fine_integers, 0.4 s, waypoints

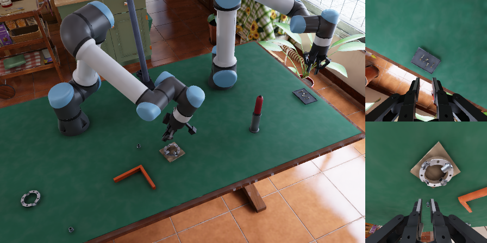R 398 -38 847, -24 -41 -88, 86 -51 0, 16. L 362 766 938, 0 0 -100, -86 -50 0, 26. Camera 1264 -282 1825, -66 25 -71, 38 92 -4
39846,-3837,84738,24595,13972,-6236,1595,36241,76646,93815,-27207,15637,-13,2591

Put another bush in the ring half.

38622,-5750,85499,28703,9545,-4218,1995,36250,76637,93822,-27204,15634,0,2591
